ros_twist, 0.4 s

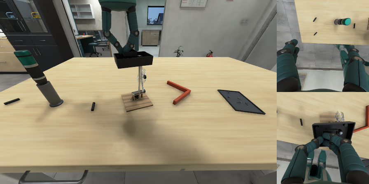R 499 48 219, -2 -1 -100, 33 -95 0, 0, tips 0 -7 146, 12 7 146, -12 6 146. L 424 475 371, 0 0 -100, 0 -100 0, 126, tips 0 75 145, 12 -74 147, -12 -74 147. Base. Head 0 35. Camera 195 0 271, 82 0 -57, 0 -100 0

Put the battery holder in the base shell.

right_twist: {linear: {x: -0.005, y: 0.002, z: -0.024}, angular: {x: -0.12, y: -0.08, z: 0.12}}
right_gripper: {position: 0.000}
right_thumb: {thumb_x: 0.000, thumb_y: 0.000, thumb_z: 0.000}
right_index: {index_x: 0.000, index_y: 0.000, index_z: 0.000}
right_middle: {middle_x: 0.000, middle_y: 0.000, middle_z: 0.000}
left_twist: {linear: {x: 0.000, y: 0.000, z: 0.000}, angular: {x: 0.00, y: 0.00, z: 0.00}}
left_gripper: {position: 0.126}
left_thumb: {thumb_x: 0.000, thumb_y: 0.000, thumb_z: 0.000}
left_index: {index_x: 0.000, index_y: 0.000, index_z: 0.000}
left_middle: {middle_x: 0.000, middle_y: 0.000, middle_z: 0.000}
cmd_vel: {linear: {x: 0.000, y: 0.000}, angular: {z: 0.000}}
head: {pan: 0.00, tilt: 0.00}
